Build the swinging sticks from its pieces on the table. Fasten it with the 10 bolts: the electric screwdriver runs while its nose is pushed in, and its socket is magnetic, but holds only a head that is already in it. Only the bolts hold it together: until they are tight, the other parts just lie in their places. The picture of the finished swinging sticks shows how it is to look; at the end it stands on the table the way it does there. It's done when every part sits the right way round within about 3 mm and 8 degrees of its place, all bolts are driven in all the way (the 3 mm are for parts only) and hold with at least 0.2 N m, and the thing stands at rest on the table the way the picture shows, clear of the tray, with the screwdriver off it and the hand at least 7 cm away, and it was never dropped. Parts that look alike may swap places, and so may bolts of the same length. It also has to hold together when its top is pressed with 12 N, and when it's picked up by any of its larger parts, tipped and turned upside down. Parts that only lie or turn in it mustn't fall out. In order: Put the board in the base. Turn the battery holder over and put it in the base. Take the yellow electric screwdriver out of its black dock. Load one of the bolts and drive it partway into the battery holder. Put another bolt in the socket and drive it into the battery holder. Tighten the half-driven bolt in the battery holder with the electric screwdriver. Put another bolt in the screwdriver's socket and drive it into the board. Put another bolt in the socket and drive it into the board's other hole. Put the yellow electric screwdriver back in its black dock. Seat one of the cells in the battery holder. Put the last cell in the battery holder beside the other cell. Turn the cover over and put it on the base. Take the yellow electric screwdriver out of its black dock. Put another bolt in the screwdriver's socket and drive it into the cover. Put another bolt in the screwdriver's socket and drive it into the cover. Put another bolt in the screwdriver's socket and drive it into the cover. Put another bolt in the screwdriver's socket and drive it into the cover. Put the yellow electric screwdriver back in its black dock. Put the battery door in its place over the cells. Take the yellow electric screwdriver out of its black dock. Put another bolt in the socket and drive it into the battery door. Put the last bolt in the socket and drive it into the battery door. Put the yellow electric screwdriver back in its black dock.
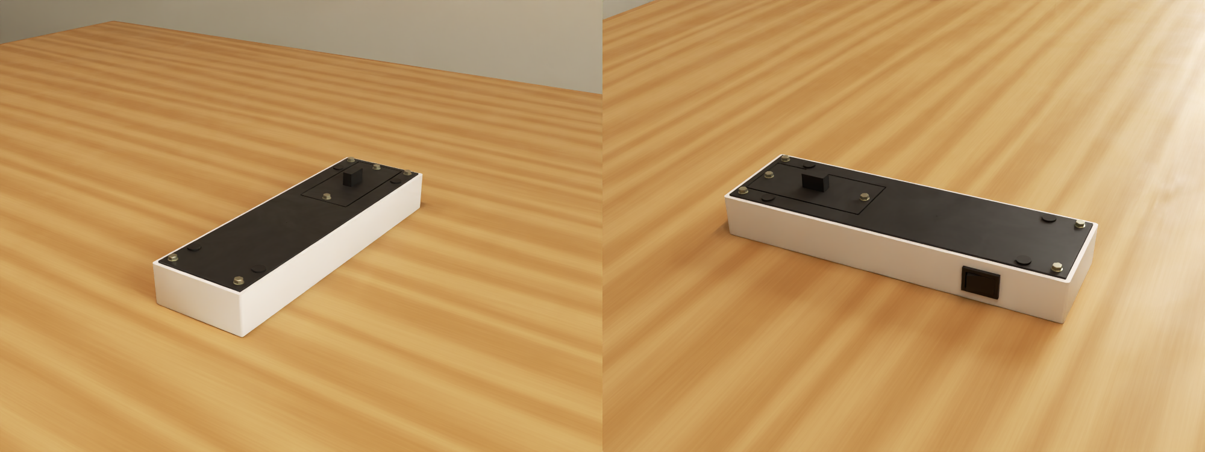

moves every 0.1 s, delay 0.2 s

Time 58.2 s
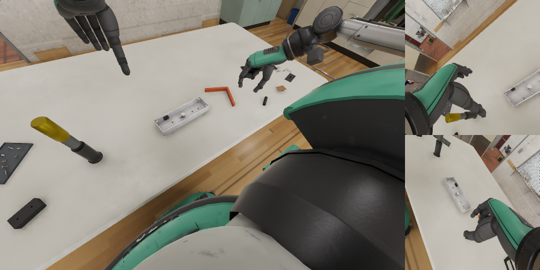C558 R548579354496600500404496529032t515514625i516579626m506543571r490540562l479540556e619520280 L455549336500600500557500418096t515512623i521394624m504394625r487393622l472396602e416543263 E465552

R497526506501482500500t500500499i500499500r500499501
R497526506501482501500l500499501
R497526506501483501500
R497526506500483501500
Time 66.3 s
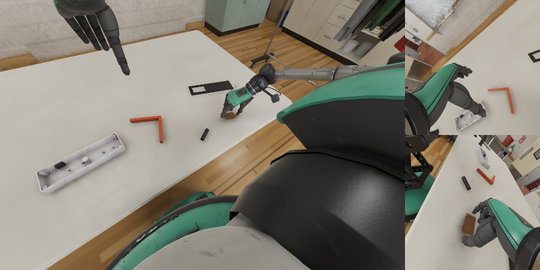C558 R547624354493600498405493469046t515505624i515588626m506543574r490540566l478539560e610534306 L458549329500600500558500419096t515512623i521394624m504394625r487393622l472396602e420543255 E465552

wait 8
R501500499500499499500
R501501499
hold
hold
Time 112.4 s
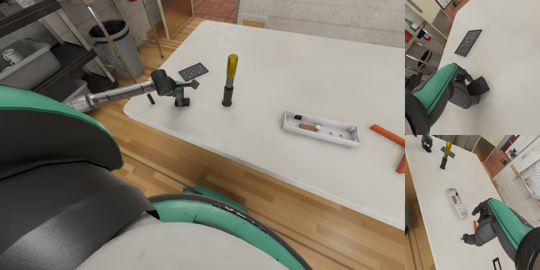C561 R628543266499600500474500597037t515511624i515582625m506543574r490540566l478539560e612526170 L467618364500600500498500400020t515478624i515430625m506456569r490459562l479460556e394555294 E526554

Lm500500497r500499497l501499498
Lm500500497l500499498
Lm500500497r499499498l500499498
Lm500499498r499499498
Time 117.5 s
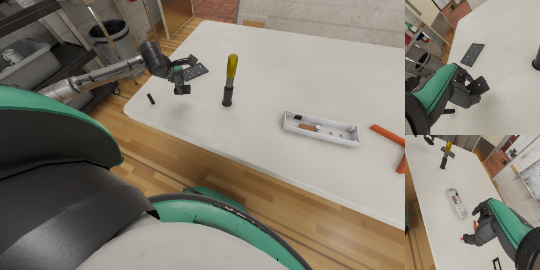C561 R628543266499600500474500597037t515511624i515582625m506543574r490540566l478539560e612526170 L471597365507600499495499400019t516477624i515430625m506455563r490457556l478458551e393548296 E526554

L524456503497507488500
L523455502497506488500
L522455501497506489500i502520494
L523455500497507488500e514501513
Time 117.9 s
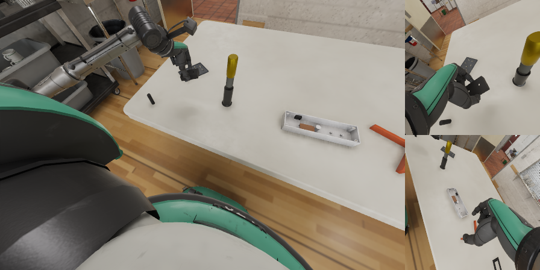C561 R628543266499600500474500597037t515511624i515582625m506543574r490540566l478539560e612526170 L482580366522597494485497401019t516477624i515430625m506455563r490457556l478458551e396549300 E526554

L524457499497507487500
L526460498497507486500
L527464497497508485500
L528468496496509484500t501480495
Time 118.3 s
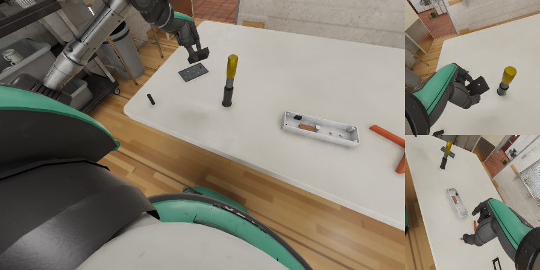C561 R628543266499600500474500597037t515511624i515582625m506543574r490540566l478539560e612526170 L492562366537592487476496403019t516477624i514430625m506455563r490457556l478458551e402551305 E526554

L529473494496509483500
L528479493496509482500
L528484491496509482500
L527489489496509482500
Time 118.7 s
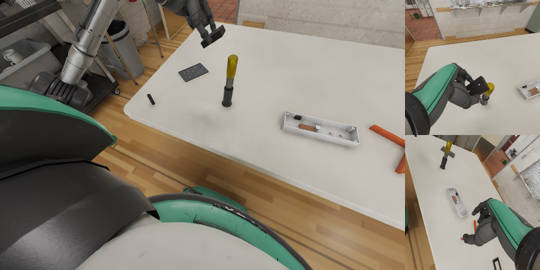C561 R628544266499600500474500597037t515511624i515582625m506543574r490540566l478539560e612526170 L504549364554581477464497407019t515477624i514430625m506455563r490457556l478458551e409554310 E526554

L526492488496509483500
L525496486496509483500
L524498484496509482500
L523499482496509482500
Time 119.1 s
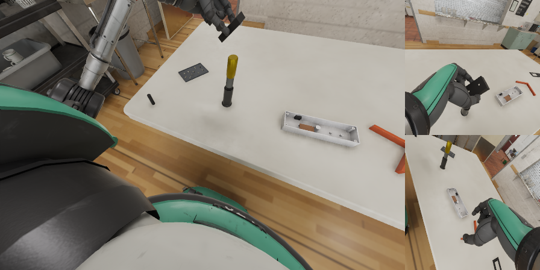C561 R628544266499600500474500597037t515511624i515582625m506543574r490540566l478539560e612526170 L514543360566567467453502412019t515477624i514430625m506455563r490457556l478458551e415560310 E526554

L522498481495509483500t500479495
L522497479495509483500
L522497477496509483500
L521497475496509482500
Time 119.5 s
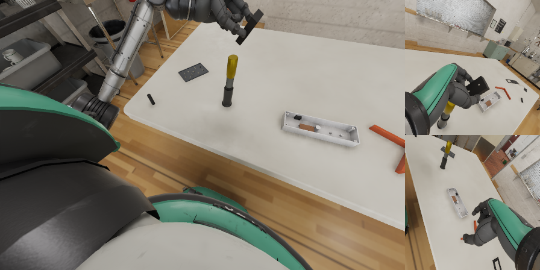C561 R628544266499600500474500597037t515511624i515582625m506543574r490540566l478539560e612526170 L525541352576545453443511419019t515477624i514430625m506455563r490457556l478458551e422569307 E526554

L520496474496509482500
L519494472496509483500
L518492472496509484500
L516491473496509485500t502479495
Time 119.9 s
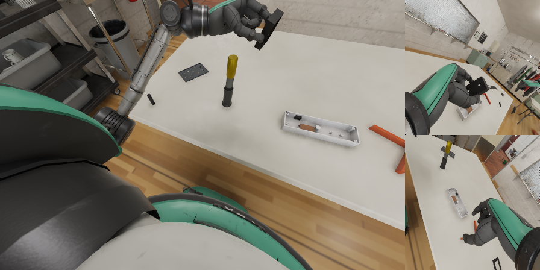C561 R628544266499600500474500597037t515511624i515582625m506543574r490540566l478539560e612526170 L534539342577523441437521426019t514477624i514430625m506455563r490457556l478458551e430579302 E526554

L513491477497507487500
L509493483498505490500
L505496489499503494500
L502499495499502497500
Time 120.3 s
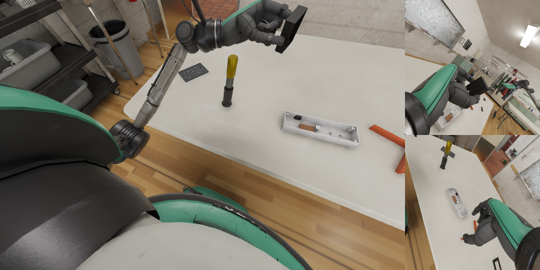C561 R628544266499600500474500597037t515511624i515582625m506543574r490540566l478539560e612526170 L540535331573504431434531432019t514477624i514430625m506455563r490457556l478458551e439586296 E526554

L500499498
hold
hold
hold
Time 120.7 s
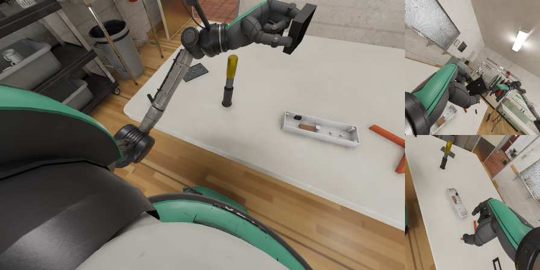C561 R628544266499600500474500597037t515511624i515582625m506543574r490540566l478539560e612526170 L542534328571499429434534433019t514477624i514430625m506455563r490457556l478458551e442588294 E526554

hold
L500500500 B501497500
B502490500
B504481500
B505472500
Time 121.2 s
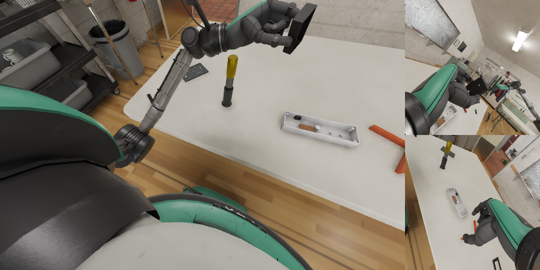C561 R629543266499600500474500597037t515511624i515582625m506543574r490540566l478539560e612526170 L542534328571499429434534433019t514477624i514430625m506455563r490457556l478458551e442588294 E526554

B508463500
B509454500
B511447500
B512442500
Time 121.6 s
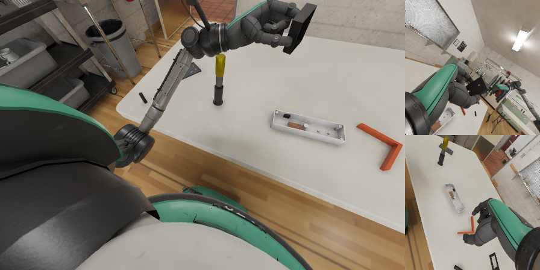C561 R630541267499600500473500596037t515511624i515582625m506543574r490540566l478539560e613524172 L542532328571499430434534433019t514477624i514430625m506455563r490457556l478458551e441586293 E526554

B513437500
B513433500
B514431500
B514430500
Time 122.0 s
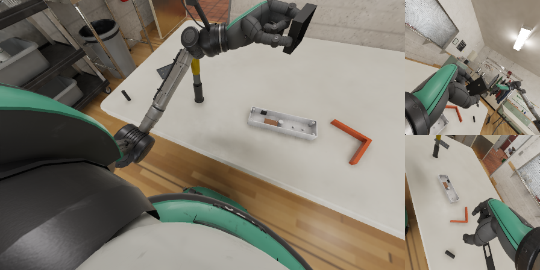C562 R628547264499600500475500597037t515511624i515582625m506543574r490540566l478539560e611530169 L542537327570499428433534434019t514477624i514430625m506455563r490457556l478458551e441591294 E526554

B514430500
Lt503479494 B514432500
B513436500
B512441500
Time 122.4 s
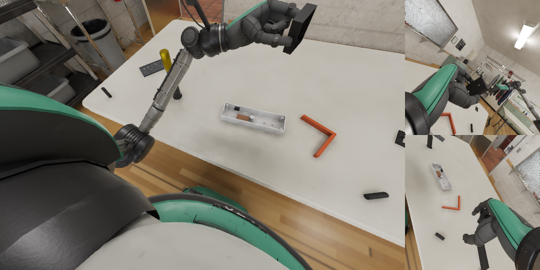C562 R632547264499600500474500597037t515511624i515582625m506543574r490540566l478539560e612529169 L545537326570499429433534434019t514477624i514430625m506455563r490457556l478458551e441591293 E526554

Lt502480495 B511447500
B510454499
B508461500
B506470500
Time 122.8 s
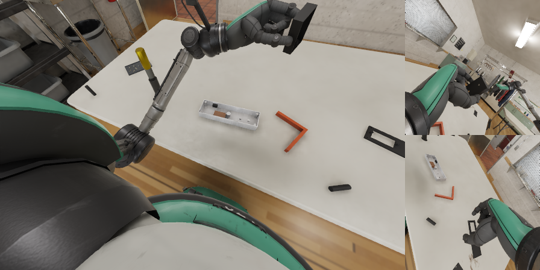C561 R629547265499600500475500597037t515511624i515582625m506543574r490540566l478539560e611529170 L542537327570499429433534434019t515477624i514430625m506455563r490457556l478458551e442591295 E526554

B504479500
B502489500
hold
hold
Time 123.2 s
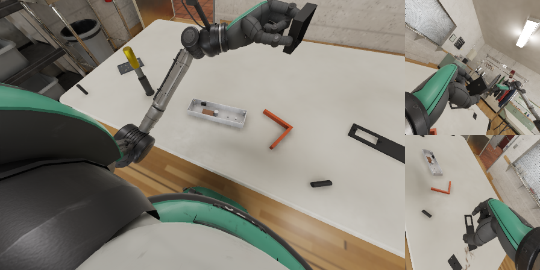C561 R633545263499600500475500597037t515511624i515582625m506543574r490540566l478539560e615527168 L547534325570500429433534434019t515477624i514430625m506455563r490457556l478458551e445588292 E526554

hold
Lt501479494
hold
hold
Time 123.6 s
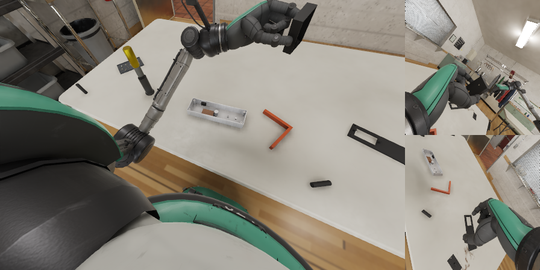C561 R629547264499600500474500597037t515511624i515582625m506543574r490540566l478539560e613529168 L542537326571499429434534433019t515477624i514430625m506455563r490457556l478458551e443591292 E526554

Lt501480495
hold
hold
hold
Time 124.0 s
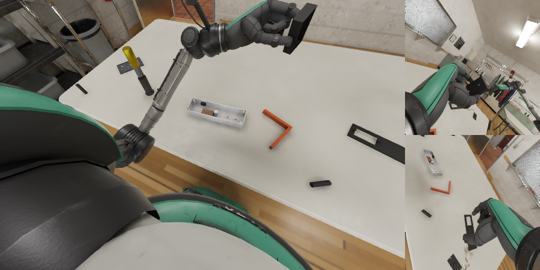C561 R633544263499600500475500597037t515511624i515582625m506543574r490540566l478539560e616527168 L546534325570499429433534434019t514477624i514430625m506455563r490457556l478458551e446588292 E526554

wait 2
L500502500
L500508500
L500517500
L500527500
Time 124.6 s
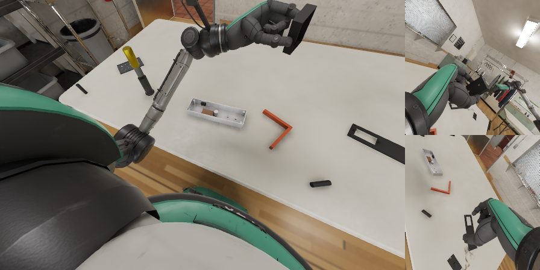C561 R633544263499600500475500597037t515511624i515582625m506543574r490540566l478539560e616527168 L546535325570499429433534434019t514477624i514430625m506455563r490457556l478458551e446588292 E526554

L500538500
L500546499
L500549499
L500551499
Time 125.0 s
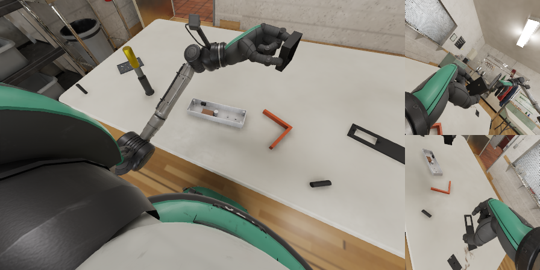C561 R633544263499600500475500597037t515511624i515582625m506543574r490540566l478539560e616527168 L547547325570499429433534434019t514477624i514430625m506455563r490457556l478458551e446591287 E526554

L501549500
L501544500
L501534500501500500500
L501523500
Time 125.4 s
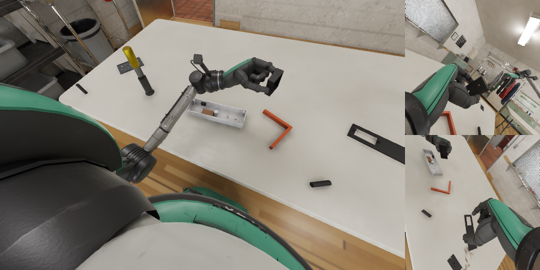C561 R633544263499600500475500597037t515511624i515582625m506543574r490540566l478539560e616527168 L547567325570499429433534434019t514477624i514430625m506455563r490457556l478458551e447595279 E526554

L501513499
hold
hold
hold
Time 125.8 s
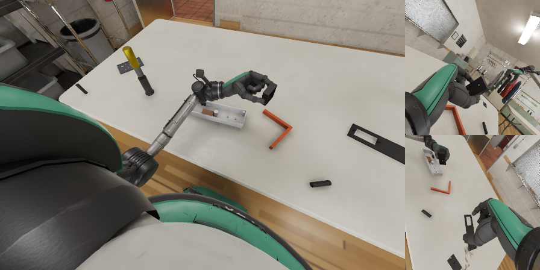C561 R633544263499600500475500597037t515511624i515582625m506543574r490540566l478539560e616527168 L547576325570499429434535434019t514477624i514430625m506455563r490457556l478458551e449596276 E526554

hold
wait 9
R501500502
R503501507502501499500
R507503515504503498500
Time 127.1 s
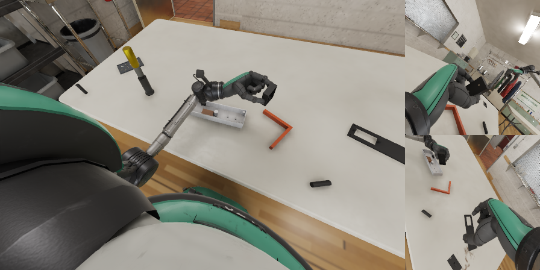C561 R633544263499600500475500597037t515511624i515582625m506543574r490540566l478539560e616527168 L547576325570500429433534434019t514477624i514430625m506455563r490457556l478458551e449596276 E526554

R511505525507506497500
R514506535509508496500t500497500i500503500
R516508541511508495500
R517510545513508494500
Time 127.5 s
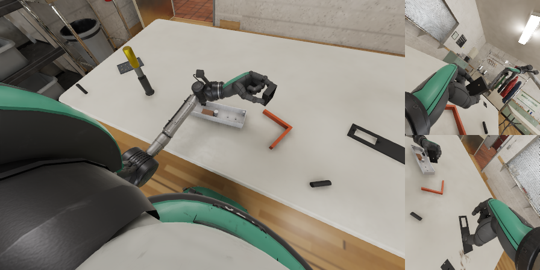C561 R636546271502600506480494598037t515511624i515582625m506543574r490540566l478539560e617526170 L547576325570500429433534434019t514477624i514430625m506455563r490457556l478458551e449596276 E526554

R518511546515508493500
R515511546516507492500t500497500i500503500
R512512545517505492500
R509512544518503492500
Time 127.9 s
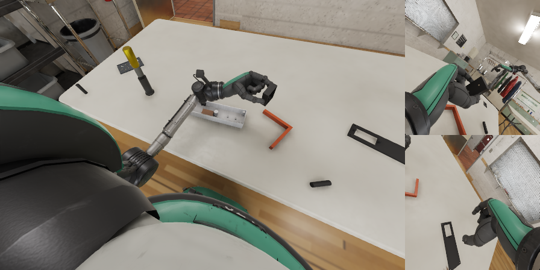C561 R644550289511597523490478597041t515508624i515585625m506543574r490540566l478539560e620526176 L547576325570500429433534434019t514477624i514430625m506455563r490457556l478458551e449596276 E526554

R505513543519502492500
R499513540519500492500t500496500i500503500
R494514536519497492500
R492512529517496494500
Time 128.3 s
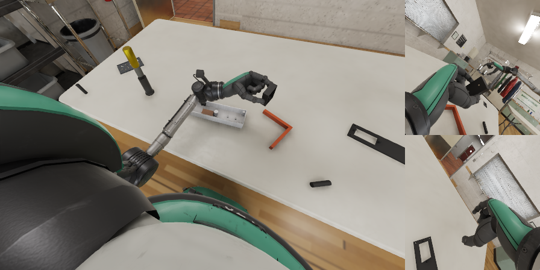C561 R647555308522587544490457590045t515506624i515588625m506543574r490540566l478539560e623526182 L547576325570500429433534434019t514477624i514430625m506455563r490457556l478458551e449596276 E526554

R492508519512497496500t500499500i500501500
R492505511508498497500
R493503507506497498500
R493503507505497499500
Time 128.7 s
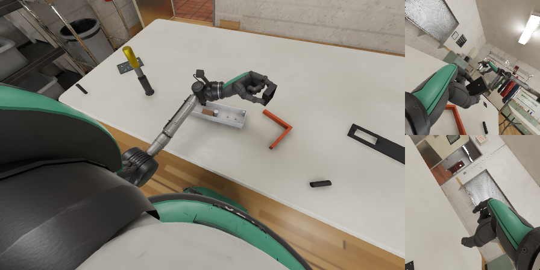C561 R645558319526575561483442579050t515502624i515591625m506543574r490540566l478539560e624528187 L547576325570500429433534434019t514477624i514430625m506455563r490457556l478458551e449596276 E526554

R493503509505497499500
R493504509505497498500t500498500i500502500e500512505
R492504508505497498500t500497500i500503500e499521504 Le498499501
R492505506505497499500e497527502
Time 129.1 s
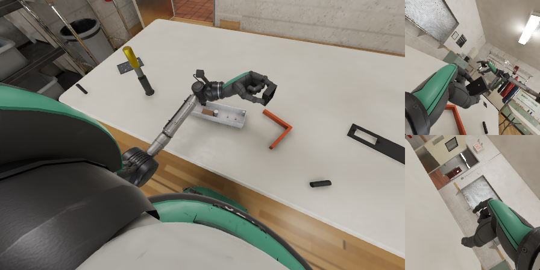C561 R642559322525570567478437574050t515502624i515591625m506543574r490540566l478539560e625529189 L547576325570500429433534434019t514477624i514430625m506455563r490457556l478458551e449596276 E526554

R491501506506496499500
R490515504505496500500
R493508504506496499500
R494505505506497499500e493532502
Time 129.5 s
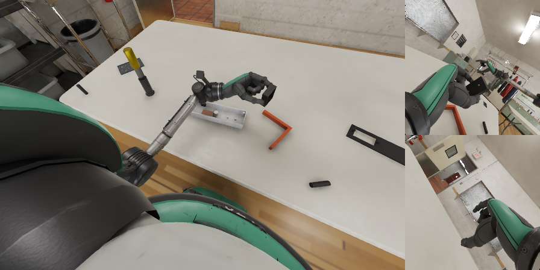C561 R639560325524566571474434570054t515500624i515593625m506543574r490540566l478539560e624537191 L547576325570500429433535434019t514477624i514430625m506455563r490457556l478458551e448596277 E526554

R487504507507495499500
R476508507510491499500
R469510506513488499500t500498500i500503500
R466512503514487500500e462564514
